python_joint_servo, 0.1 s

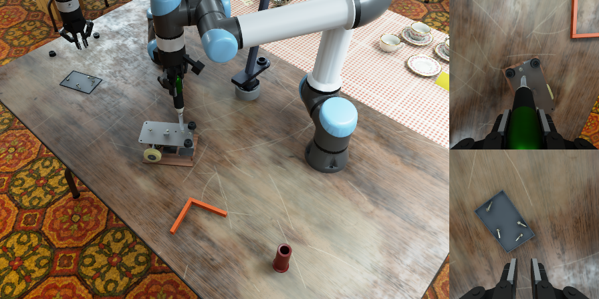R joints -41 -23 131 109 90 -117, 383 -517 951, 0 1 -100, -97 25 0, 16. L joints 34 -1 97 96 90 -40, 384 36 1072, 0 -1 -100, 96 27 0, 31. Camera 925 739 1859, -46 -43 -78, -68 73 0
right.servo_j([-0.716, -0.395, 2.291, 1.904, 1.566, -2.034])
right.gripper.move(0.016)
left.servo_j([0.599, -0.020, 1.685, 1.675, 1.567, -0.701])
left.gripper.move(0.031)

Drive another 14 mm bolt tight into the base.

left.servo_j([0.598, -0.021, 1.683, 1.672, 1.565, -0.702])
left.gripper.move(0.001)
